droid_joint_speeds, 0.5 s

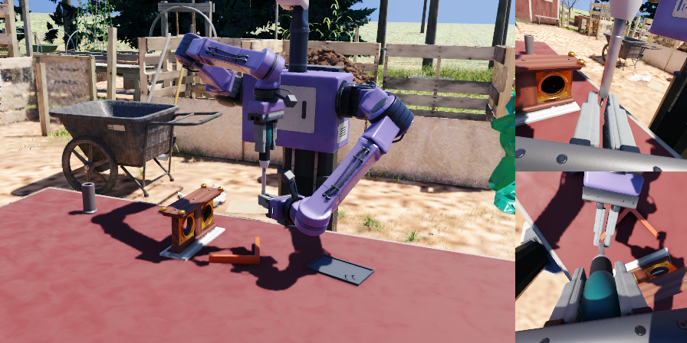R joints 120 3 75 80 91 101 -39, 451 81 288, 0 0 -100, 98 -18 0, 35. L joints 95 31 41 73 50 -103 80, 456 88 141, -51 -86 -10, -86 51 0, 11. Torso joints 721. Base. Camera 1642 650 593, -86 -43 -27, -45 89 2

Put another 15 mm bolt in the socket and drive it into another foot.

[0.01, 0.00, 0.00, -0.01, 0.00, 0.01, -0.01, 0.74, -0.01, 0.00, 0.00, -0.02, 0.01, -0.02, 0.01, 0.88, 0.000, 0.000, 0.000, 0.000]
